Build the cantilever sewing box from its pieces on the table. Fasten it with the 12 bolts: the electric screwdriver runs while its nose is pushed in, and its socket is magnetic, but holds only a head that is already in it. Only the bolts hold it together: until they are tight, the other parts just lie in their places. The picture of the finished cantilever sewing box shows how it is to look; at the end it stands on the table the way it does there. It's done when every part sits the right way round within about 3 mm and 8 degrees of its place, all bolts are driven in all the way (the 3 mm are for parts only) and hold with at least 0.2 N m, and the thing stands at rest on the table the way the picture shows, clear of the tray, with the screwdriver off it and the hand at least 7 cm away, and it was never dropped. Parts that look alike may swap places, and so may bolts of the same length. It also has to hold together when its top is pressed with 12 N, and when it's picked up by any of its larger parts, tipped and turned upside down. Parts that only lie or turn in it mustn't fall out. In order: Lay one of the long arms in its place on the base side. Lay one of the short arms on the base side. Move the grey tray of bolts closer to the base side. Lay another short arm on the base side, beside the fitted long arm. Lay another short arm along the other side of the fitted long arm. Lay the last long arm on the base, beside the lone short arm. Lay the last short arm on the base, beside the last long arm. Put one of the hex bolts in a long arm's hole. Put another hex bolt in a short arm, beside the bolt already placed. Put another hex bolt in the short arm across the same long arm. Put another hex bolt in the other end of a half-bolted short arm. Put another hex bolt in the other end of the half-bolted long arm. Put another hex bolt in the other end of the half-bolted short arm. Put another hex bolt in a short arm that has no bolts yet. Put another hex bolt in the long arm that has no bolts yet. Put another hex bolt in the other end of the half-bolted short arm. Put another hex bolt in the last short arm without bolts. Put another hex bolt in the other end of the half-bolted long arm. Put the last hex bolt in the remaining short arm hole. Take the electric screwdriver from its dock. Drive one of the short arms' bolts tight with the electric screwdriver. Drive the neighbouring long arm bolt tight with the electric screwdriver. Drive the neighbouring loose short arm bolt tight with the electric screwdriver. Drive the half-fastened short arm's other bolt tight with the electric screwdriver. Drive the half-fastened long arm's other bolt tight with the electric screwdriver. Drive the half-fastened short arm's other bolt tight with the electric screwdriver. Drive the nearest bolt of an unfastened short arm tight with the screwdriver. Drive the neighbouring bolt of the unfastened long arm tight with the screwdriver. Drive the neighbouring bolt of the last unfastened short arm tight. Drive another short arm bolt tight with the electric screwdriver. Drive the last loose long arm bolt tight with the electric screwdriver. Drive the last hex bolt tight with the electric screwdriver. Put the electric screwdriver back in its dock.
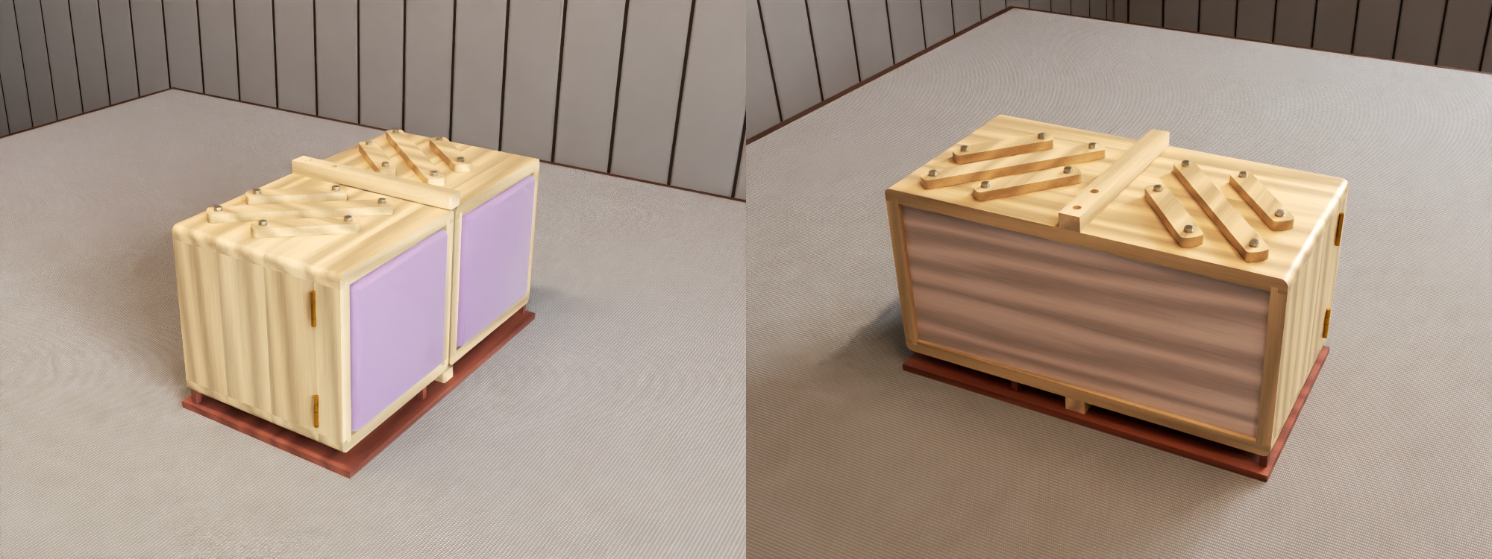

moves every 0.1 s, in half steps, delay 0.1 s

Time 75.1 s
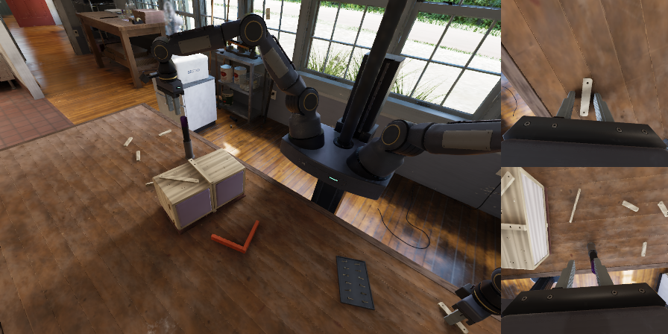C541 R427614456500600500423500564036e503539470 L658684302500600500407500463036e655558342

L501498501500498500464
L500498500
L500496500
hold
hold
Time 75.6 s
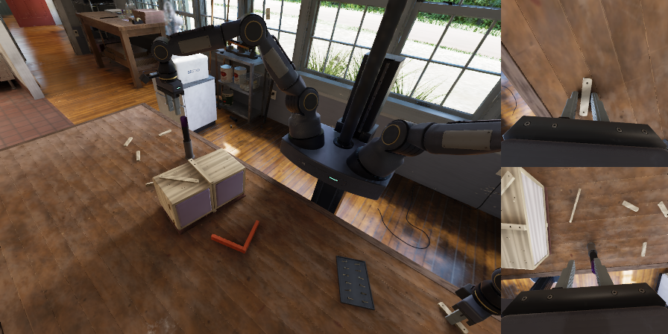C541 R427614456500600500423500563036e503539470 L658683302500600500407500462015e655557342

hold
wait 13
L499486501
L497470503
L479458516500502500500
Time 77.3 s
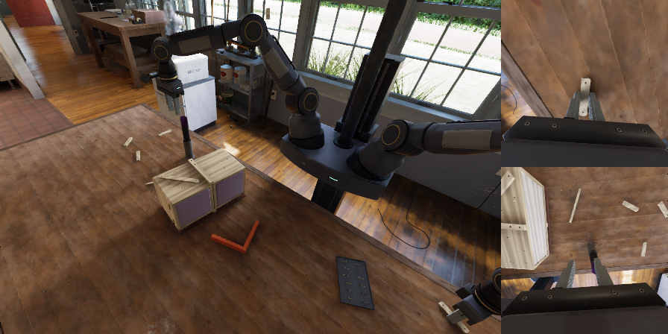C541 R427614456500600500423500563036e503539470 L658683302500600500407500462015e655557342

L455452534500504500500
L430456548500506500500
L420462555500506500500
L416468556500506500500
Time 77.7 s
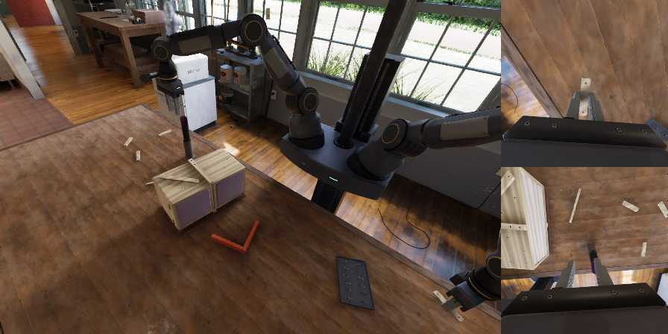C541 R428614456500600500423500563036e503539470 L649674308500600499407500464015e651548348

L416468556500506500500e465464533
L413466558501506501500
L416466559501506501500
L413466558500506500500
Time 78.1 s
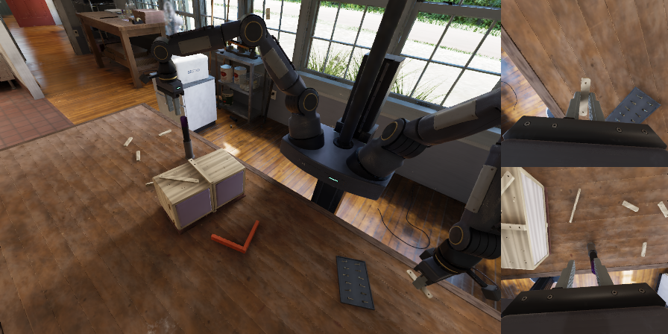C541 R427614456500600500423500563036e503540470 L631667319500600499405500468015e643540355

L411466560500506500500
L411466560
L413468561501506501500
L415468561501506501500
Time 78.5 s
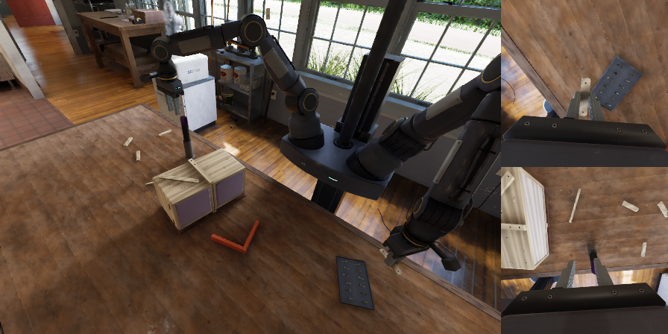C541 R427614456500600500423500563036e503540470 L610659333500600499404500472015e632532365

L413466561501506501500
L413466561500506500500
L414466563500506500500
L414466563500506500500
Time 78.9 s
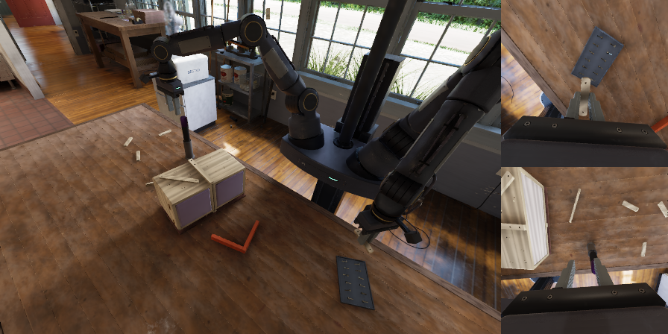C541 R427614456500600500423500563036e503540470 L594654344500600499403500476015e627529371

L414466560501506501500
L413464558501506501500
L416464556501506501500
L411464557501506501500
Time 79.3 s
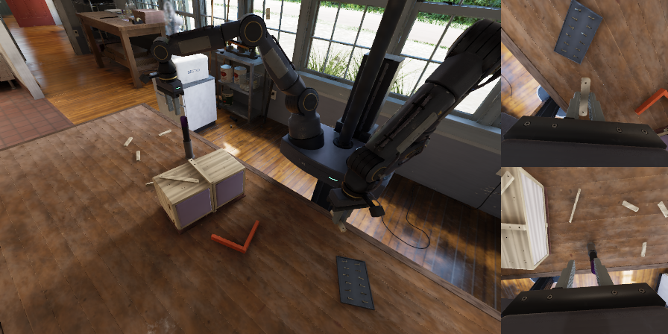C541 R427614456500600500423500563036e503540470 L576646356500600500402500480015e621527377

L413466556500506500500
L413468556500506500500
L414470557501506501500
L414472557501506501500
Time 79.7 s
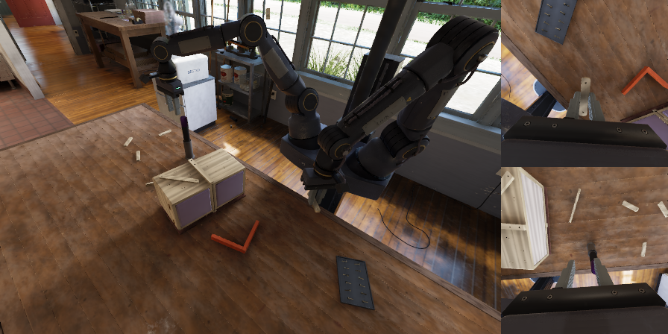C541 R427614456500600500423500563036e503540470 L557639368500600500401500485015e612527383

L413474558499506501500
L411476560499506501500
L414478560501506501500
L416482559501506501500
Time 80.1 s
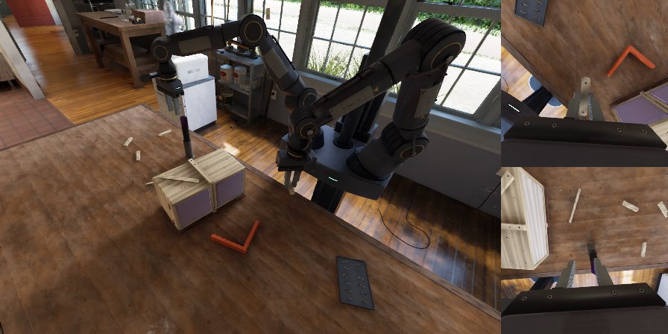C541 R427614456500600500423500563036e503540470 L536633382500600500401500489015e599530390

L414484560501506501500
L413490561500506500500
L411496562500506500500
L413504561499506501500e430550527
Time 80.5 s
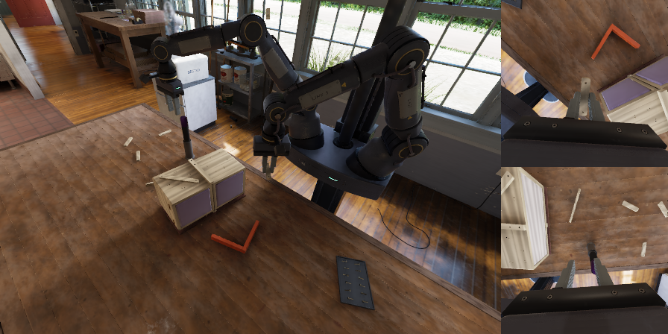C541 R427614456500600500423500563036e503540470 L520631393500600500400500493015e589535394

L413508561500506503500
L414510560501506501500
L414510560501506501500
L424514553
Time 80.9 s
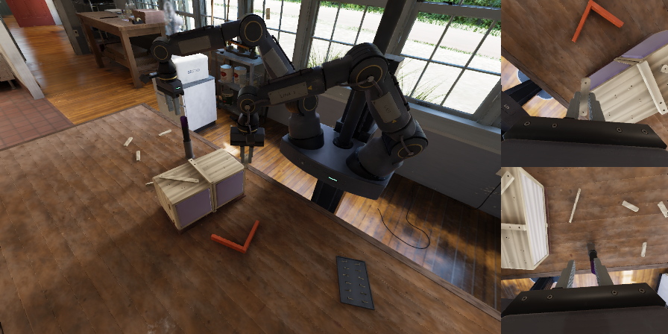C541 R427614456500600500423500563036e503539470 L498632407500600500400500498015e571551403

L438518544500504503500
L461522529
L482524513
L497516503
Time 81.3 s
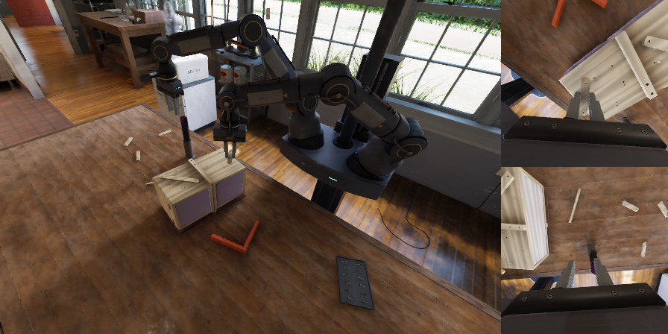C541 R427614456500600500423500563036e503539470 L487637415500600500400500500015e563561408

L501506499
hold
hold
hold
hold
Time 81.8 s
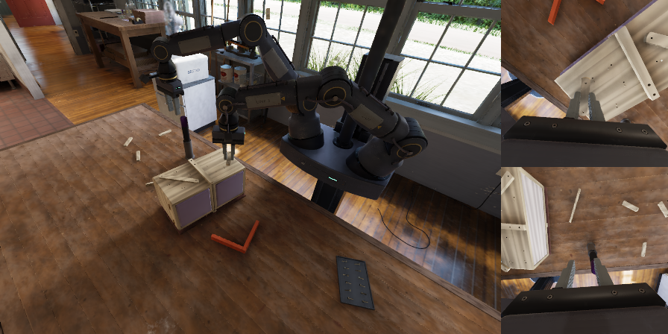C541 R427614456500600500423500563036e503539470 L486638415499600500400499500015e563562408

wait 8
L493504498500502500500
L485510495
L486516493499502499500
L493516495
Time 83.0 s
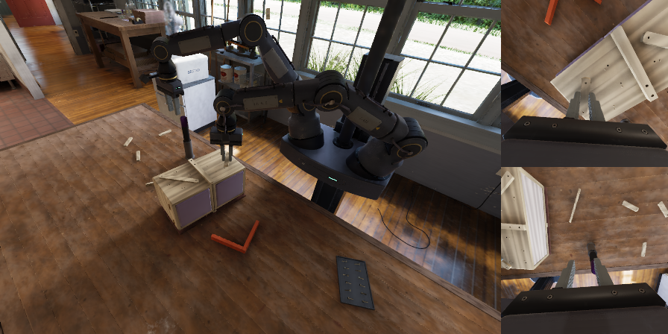C541 R427614456500600500423500563036e503539470 L484640415500600500400500501015e561565408

L500512497
L503508497
L503504500
L500502503
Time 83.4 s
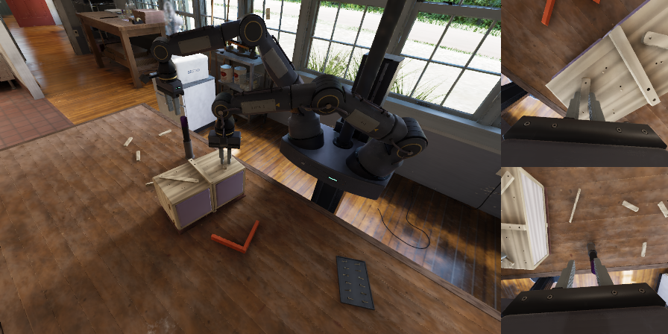C541 R427614456500600500423500563036e503539470 L483642414500600500400500502015e560568408

L501502504
L504502504
L507500502
L507502499
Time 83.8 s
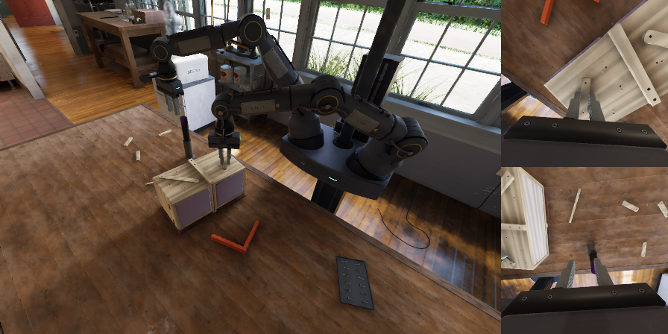C541 R427614456500600500423500563036e503539470 L483643414500600499400500502015e560568409

L504502496
L505502493
hold
hold
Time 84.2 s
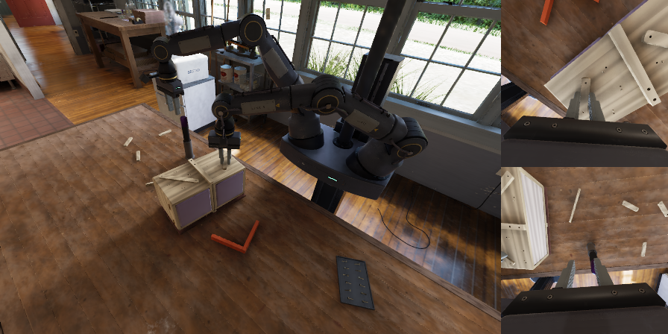C541 R427614456500600500423500563036e503539470 L483643414500600500400500502015e560568408

hold
hold
hold
hold
hold
L505502493
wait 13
L503498495
L503492497
L499484499
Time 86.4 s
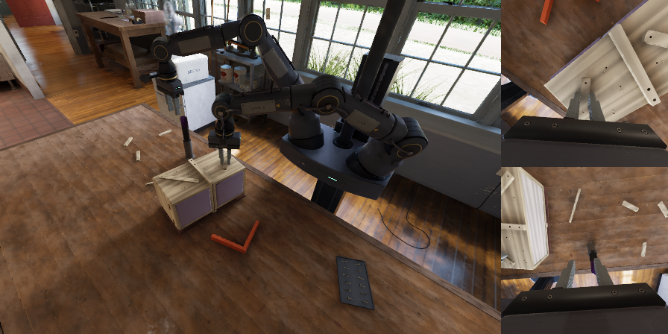C541 R427614456500600500423500563036e503539470 L483643414500600500400500502015e560568408

L491476502
L488478508
L488486508
L493492504500510500500
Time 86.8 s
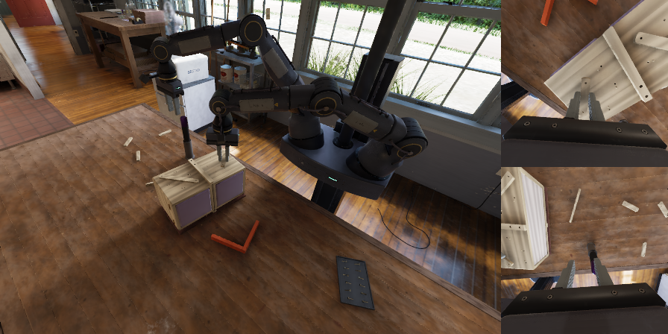C541 R427614456500600500423500563036e503539470 L481639415500600500400500502015e559570409

L499496501500526500500
L501496499500546500500
L503498500500564500500
L503500500500580500500
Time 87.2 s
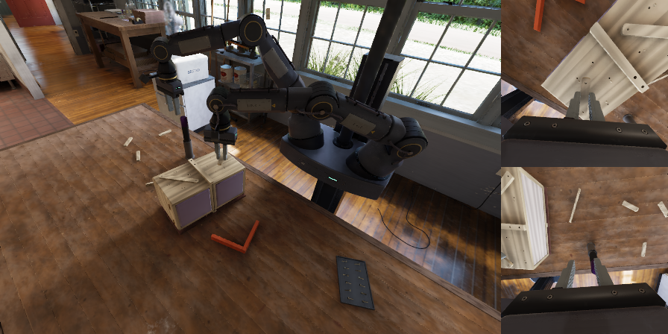C541 R427614456500600500423500563036e503539470 L479638415500600500403500525015e558574410

L503498500500596500500
L504498499500604500500
L506498500500610500500
L506498500501614499500
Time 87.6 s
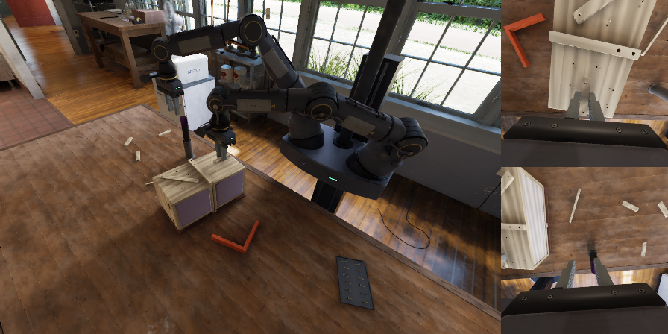C541 R427614456500600500423500563036e503539470 L479638415500600500433500574015e558574409

L504498502501614499500
L503500500500612500500
L506500500500614500500
L506498500500614500500
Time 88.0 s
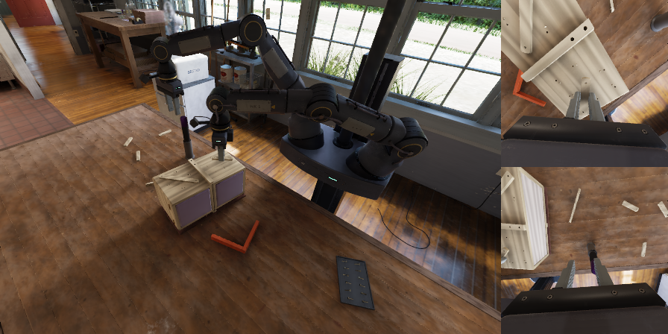C541 R427614456500600500423500563036e503539470 L479639415500600500509500600015e557574407

L503498500500614500500
L503498500500612500500
L503498500501606499500
L506498500500594500500
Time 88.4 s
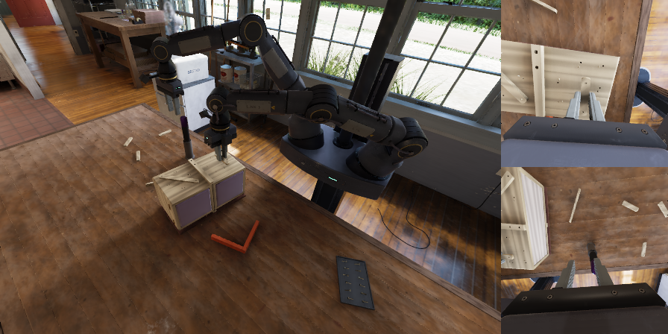C541 R427614456500600500423500563036e503539470 L480639415500600500584500554015e557575406

L506500500500578500500
L503498500500560500500
L503498500500542500500
L503498500500524500500
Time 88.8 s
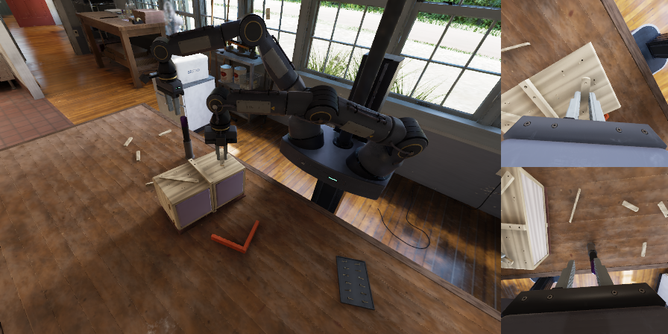C541 R427614456500600500423500563036e503539470 L480639415501600500600499506015e557575405

L504496499500510500500
L504498499500502500500
L503498500
hold
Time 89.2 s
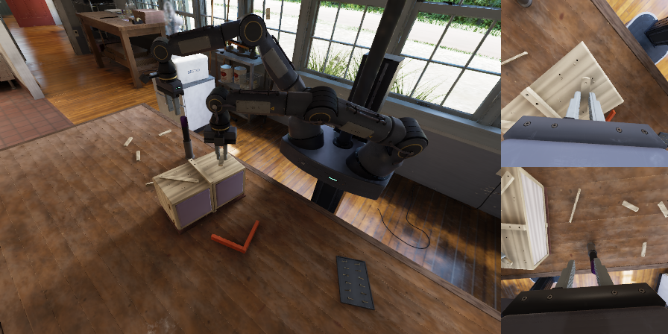C541 R427614456500600500423500563036e503539470 L480638415501600500600499498015e557575405

hold
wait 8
L506500500
L515504502
L524510503501500501500
